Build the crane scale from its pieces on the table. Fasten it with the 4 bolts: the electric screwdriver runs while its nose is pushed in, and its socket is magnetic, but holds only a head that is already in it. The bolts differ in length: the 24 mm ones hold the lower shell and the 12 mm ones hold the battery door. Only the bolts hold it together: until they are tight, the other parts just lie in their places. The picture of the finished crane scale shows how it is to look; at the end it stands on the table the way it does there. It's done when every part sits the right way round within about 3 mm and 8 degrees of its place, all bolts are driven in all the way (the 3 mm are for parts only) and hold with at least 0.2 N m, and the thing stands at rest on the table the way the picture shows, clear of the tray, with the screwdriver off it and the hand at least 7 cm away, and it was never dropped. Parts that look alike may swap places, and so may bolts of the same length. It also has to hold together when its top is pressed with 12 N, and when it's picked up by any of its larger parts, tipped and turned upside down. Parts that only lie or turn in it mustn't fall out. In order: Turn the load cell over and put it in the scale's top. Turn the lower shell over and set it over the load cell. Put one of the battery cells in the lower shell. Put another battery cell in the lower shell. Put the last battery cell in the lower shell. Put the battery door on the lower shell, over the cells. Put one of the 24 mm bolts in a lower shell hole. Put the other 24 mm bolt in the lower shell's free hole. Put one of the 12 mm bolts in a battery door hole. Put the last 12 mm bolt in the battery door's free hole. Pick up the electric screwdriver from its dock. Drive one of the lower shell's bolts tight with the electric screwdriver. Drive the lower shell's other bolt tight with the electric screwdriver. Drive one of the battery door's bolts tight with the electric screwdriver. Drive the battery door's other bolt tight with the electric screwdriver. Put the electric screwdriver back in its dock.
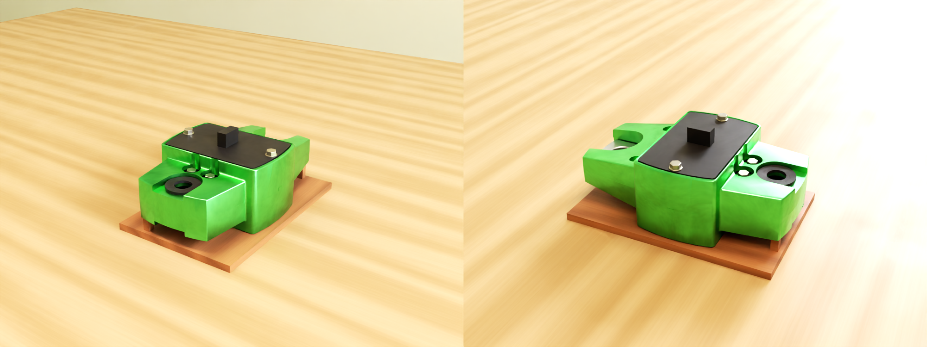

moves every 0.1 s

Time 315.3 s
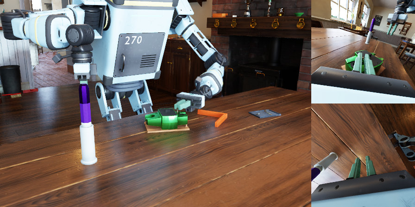C516 R438566490500600500484500599017e370504526 L519582523443504418418499557008e578555636

L500503498
hold
L499503499
L499503499
L498503499
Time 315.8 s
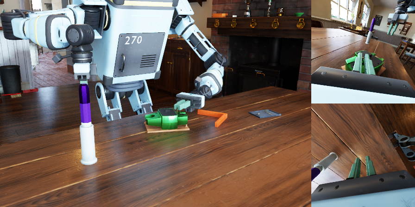C516 R438566490500600500484500599017e370504526 L519582522443504418418500557008e578555635

hold
L499503499
L498503500
L498503500
L497503500
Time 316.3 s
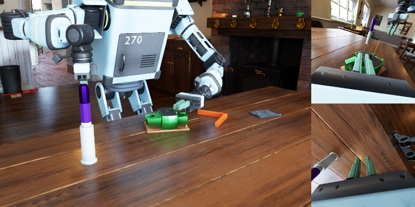C516 R438566490500600500484500599017e370504526 L518582522443504418418500557008e577555635

L498503501
L498503502
L498503502
L499503502
L499503502
